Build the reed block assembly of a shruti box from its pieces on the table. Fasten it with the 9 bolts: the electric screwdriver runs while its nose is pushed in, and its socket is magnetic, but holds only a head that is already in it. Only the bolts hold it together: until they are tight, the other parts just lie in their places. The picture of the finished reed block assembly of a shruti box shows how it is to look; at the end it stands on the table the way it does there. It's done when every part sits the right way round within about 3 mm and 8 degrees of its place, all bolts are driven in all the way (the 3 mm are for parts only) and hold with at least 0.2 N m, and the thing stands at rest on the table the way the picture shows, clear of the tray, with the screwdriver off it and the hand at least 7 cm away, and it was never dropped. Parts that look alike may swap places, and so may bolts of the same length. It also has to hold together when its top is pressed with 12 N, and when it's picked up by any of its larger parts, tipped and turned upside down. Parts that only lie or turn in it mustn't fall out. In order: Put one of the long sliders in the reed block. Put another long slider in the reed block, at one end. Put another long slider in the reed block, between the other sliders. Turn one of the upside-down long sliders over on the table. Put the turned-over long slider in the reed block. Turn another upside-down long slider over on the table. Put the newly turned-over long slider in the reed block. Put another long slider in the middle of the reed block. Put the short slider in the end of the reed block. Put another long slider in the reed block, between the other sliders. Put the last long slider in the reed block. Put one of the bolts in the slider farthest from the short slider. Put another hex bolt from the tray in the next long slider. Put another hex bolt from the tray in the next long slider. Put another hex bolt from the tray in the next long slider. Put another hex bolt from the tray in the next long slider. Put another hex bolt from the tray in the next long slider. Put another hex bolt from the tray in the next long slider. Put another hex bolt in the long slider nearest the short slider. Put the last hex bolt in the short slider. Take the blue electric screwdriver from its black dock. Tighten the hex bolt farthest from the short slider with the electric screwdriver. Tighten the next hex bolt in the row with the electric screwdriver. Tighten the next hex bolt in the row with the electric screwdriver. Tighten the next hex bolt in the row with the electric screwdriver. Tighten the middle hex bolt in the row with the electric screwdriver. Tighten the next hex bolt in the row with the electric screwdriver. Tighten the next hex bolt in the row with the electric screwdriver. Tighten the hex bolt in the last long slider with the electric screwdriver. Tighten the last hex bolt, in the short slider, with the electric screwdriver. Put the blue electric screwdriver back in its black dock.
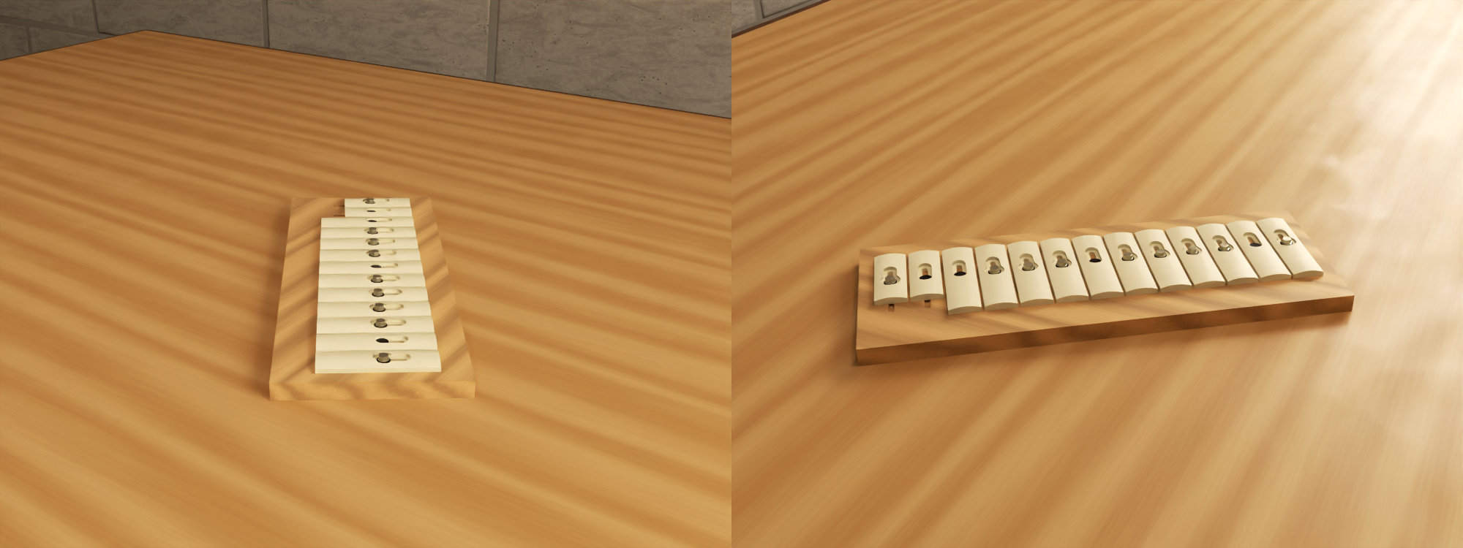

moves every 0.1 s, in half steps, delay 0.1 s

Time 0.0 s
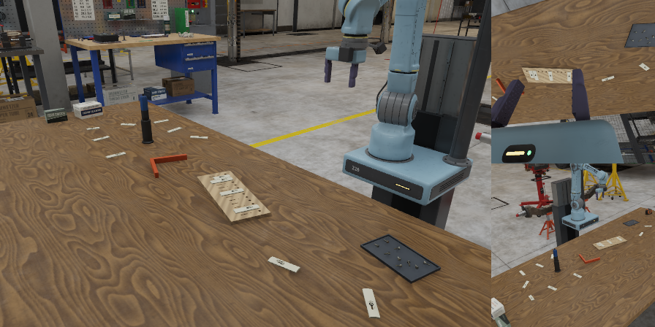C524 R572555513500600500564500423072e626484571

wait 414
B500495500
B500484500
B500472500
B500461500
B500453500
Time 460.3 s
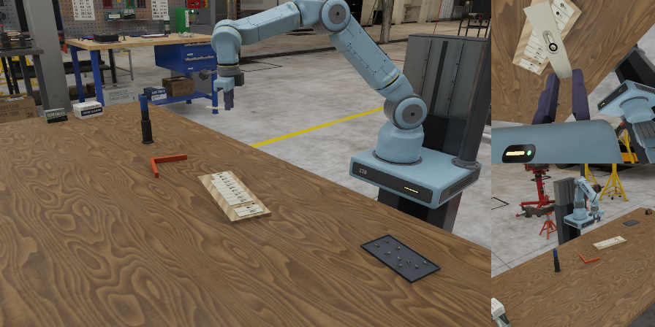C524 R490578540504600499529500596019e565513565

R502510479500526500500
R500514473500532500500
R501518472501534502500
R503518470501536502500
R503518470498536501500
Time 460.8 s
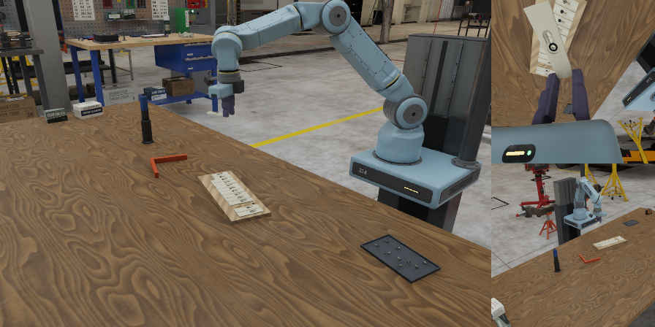C524 R490582533503600499554500584019e564514561

R502518469498536501500
R501518472500536500500
R503518470500536500500
R501520472501536502500
R501520472501536502500
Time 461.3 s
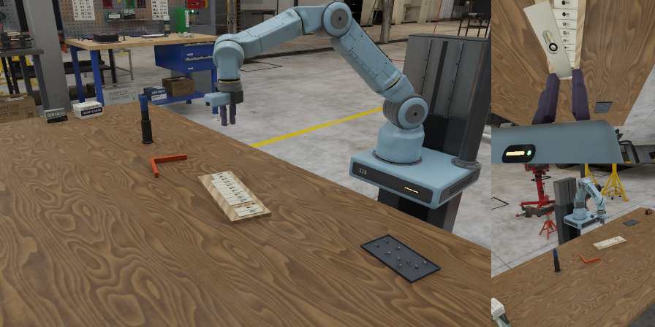C524 R491587525502600497580500560019e564515555

R502520469500534500500
R500520470500536500500
R500520470500536500500
R500520470500536500500
R502520469501534502500
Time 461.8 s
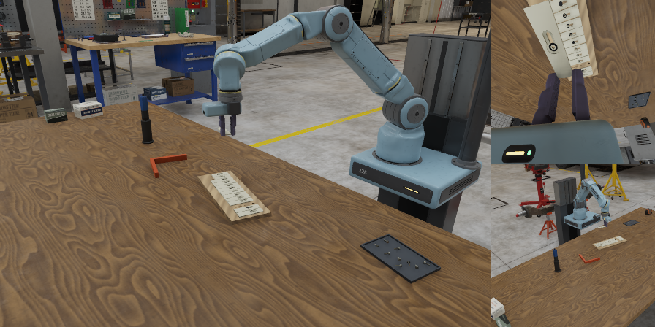C524 R491593517501600497595500530019e563518548

R502520469501536502500
R501520472500536500500
R500522473500536500500
R500524470500536500500
R502522469501534502500
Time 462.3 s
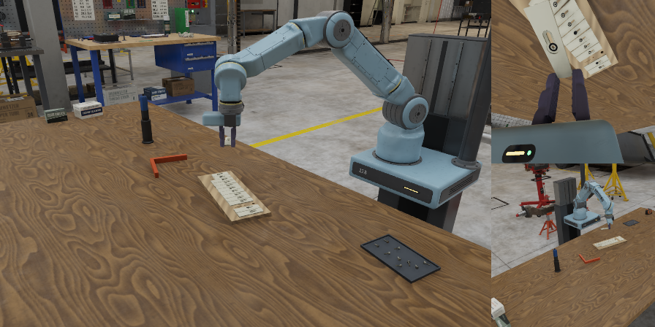C524 R492599509500600498600500496019e563521541

R502524469501536502500
R500524470500536500500
R500524470500536500500
R500526470500536500500
R499528468500534500500
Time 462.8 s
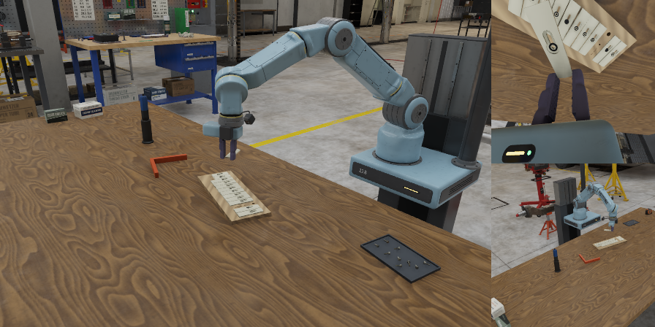C524 R492605500499600498593501462019e562525533

R500528470500536500500
R500528470500536500500
R500528470500536500500
R499532471500536500500
R500534470500536500500
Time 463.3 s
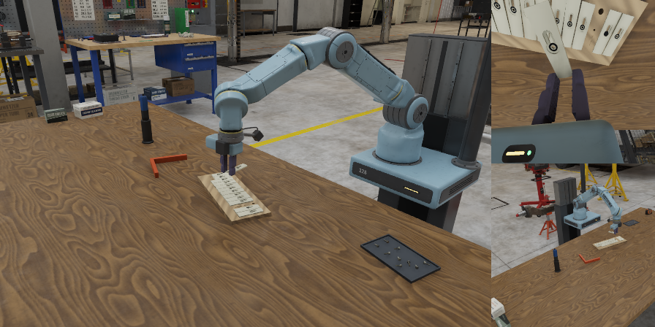C524 R492613492498600499574500433019e562531525

R500536470500536500500
R500540470501536502500
R499546471501534502500
R499548476500528500500
R499548481500524500500
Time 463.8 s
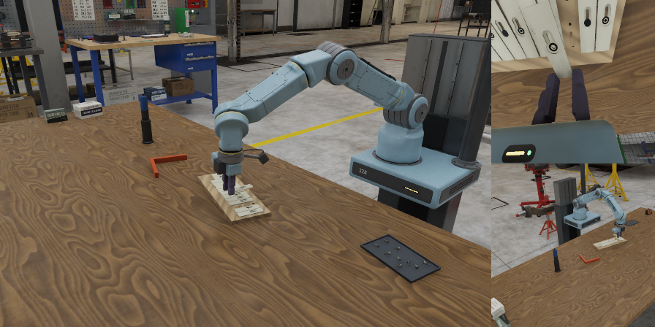C524 R492625484498600500548501412019e561540517

R502540489500514500500
R501530494500506500500
R500516500
R498506501500502500500
hold
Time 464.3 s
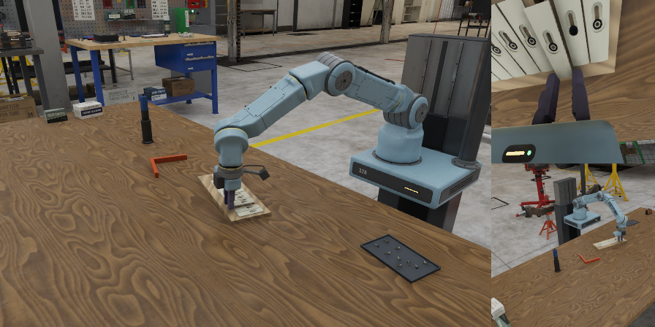C524 R492633482498600500540501408019e560547514

hold
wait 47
R500502500
R500504500
R500506497
R500506497
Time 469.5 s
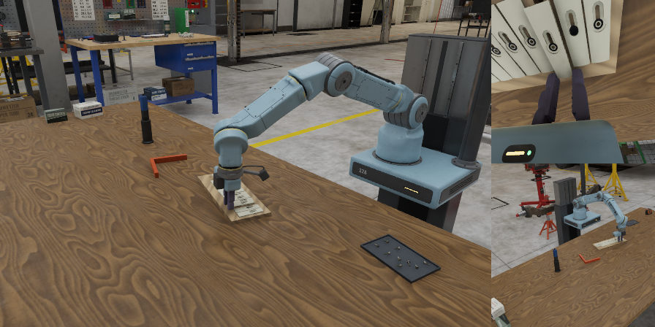C524 R492633482498600500539501408019e559547514

R500506500
hold
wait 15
R500502500
R500504500
hold
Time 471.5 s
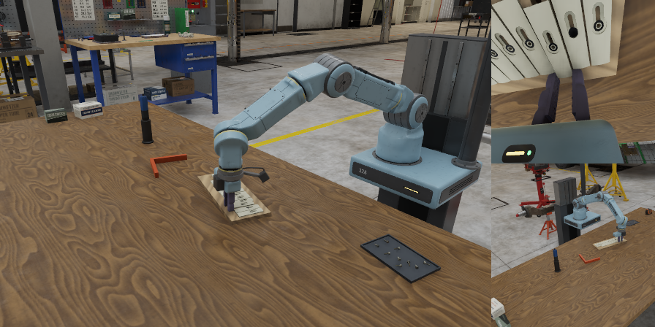C524 R492634482498600500539501408019e559548514

R500502500500500500515
R500500500500500500505
hold
hold
hold
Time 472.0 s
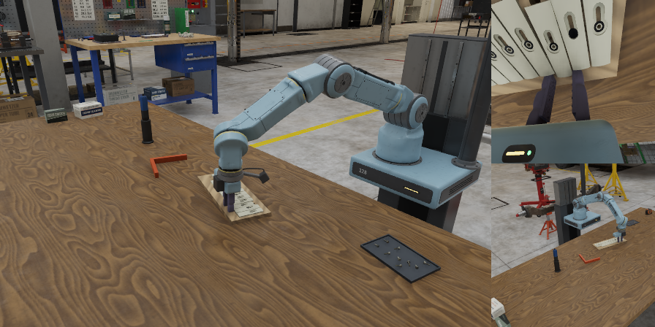C524 R492635482498600500539501408024e559548514

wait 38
R498500497
R494500495
R492500496
R492500496
R493500498
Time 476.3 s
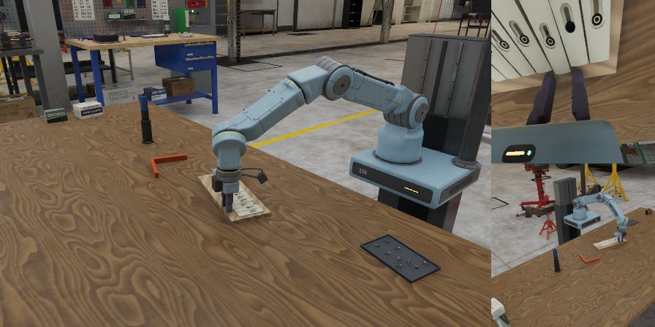C524 R490634481498600500539501408024e559550513

R497500500500500500485
R498498501499498498500
R498500504500496497500
R496502505500496497500
R496500505499496498500
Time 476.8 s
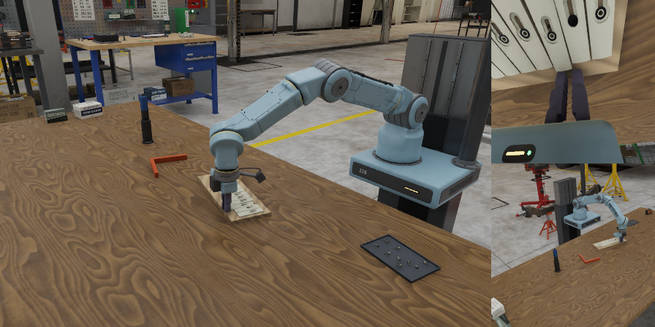C524 R490635481499600501541501409008e558551514

R499498506499498498500
R505500504
R508500501
R507500502
R508500504
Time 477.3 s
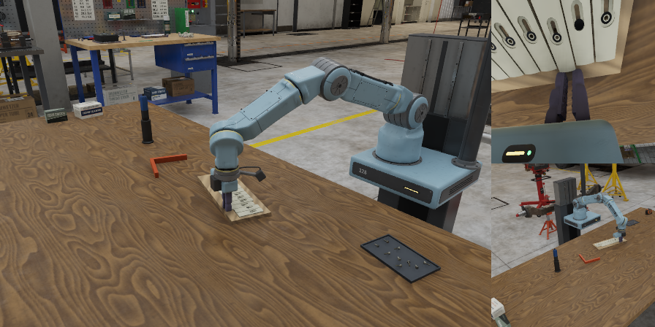C524 R490634482500600500542500409008e557551515

R508500504
R506500501
hold
hold
R496500498
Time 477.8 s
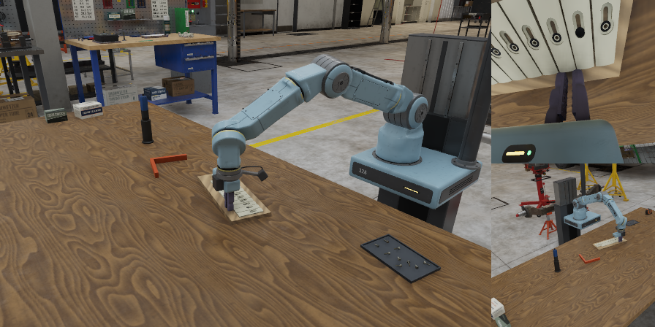C524 R492634483500600500542500409008e558549515

R494500499
hold
hold
hold
hold
Re494498512
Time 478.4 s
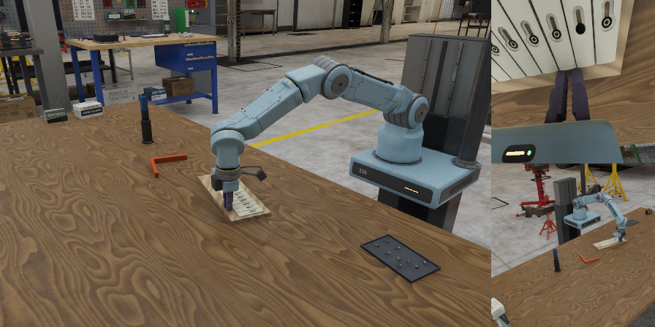C524 R491634483500600500542500409008e558549515

hold
hold
hold
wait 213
R500496500
R500490500
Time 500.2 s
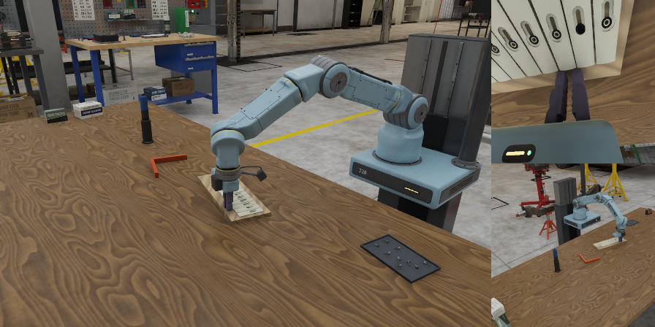C524 R491634483500600500542500409008e557549516

R500482500
R500476500
R500466500
R499462498
R500470500
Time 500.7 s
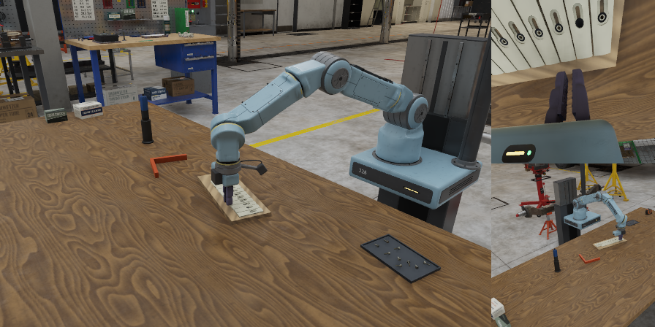C524 R491629483500600500542500409008e558546517

R500480500
R500490500
hold
hold
hold
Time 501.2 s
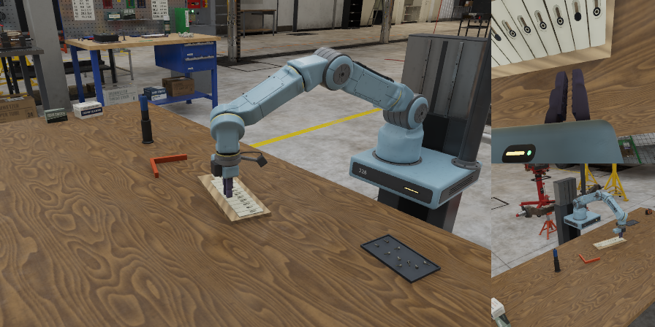C524 R491624483500600500542500409008e559544517

hold
R500500500
B500504500
B500516500
B500531500
B500544500
B500550501
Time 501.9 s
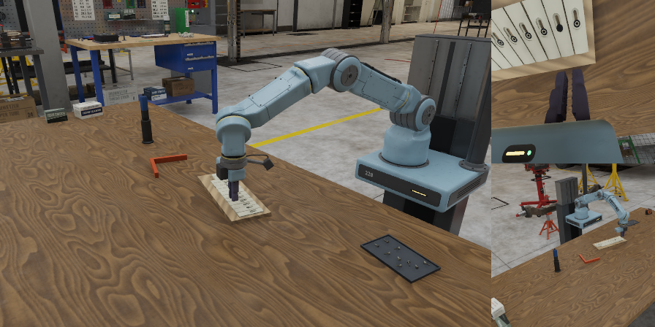C524 R497624476500600500542500409008e563544513

B500548501
B500539500
B500527500
hold
hold
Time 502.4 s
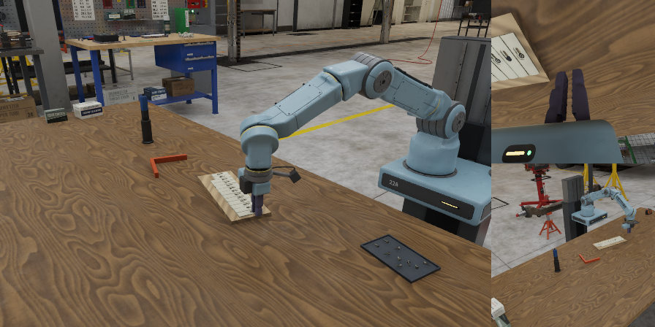C524 R510624459500600500542500409008e578544495

hold
hold
hold
hold
hold
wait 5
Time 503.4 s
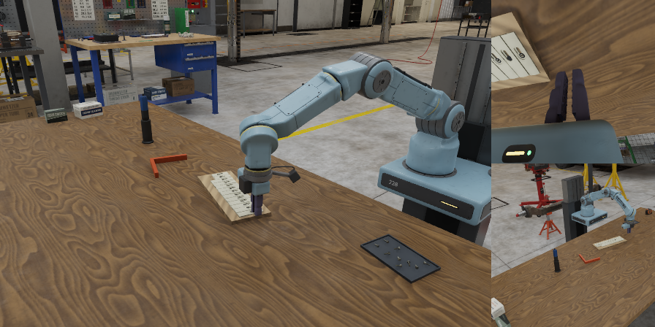C524 R510624460500600500542500409008e578544495

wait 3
R502498499
R506486498502500499500
R518474494502502496505
R541468485504506489500
R562470477507508482497
R580474471509510478500
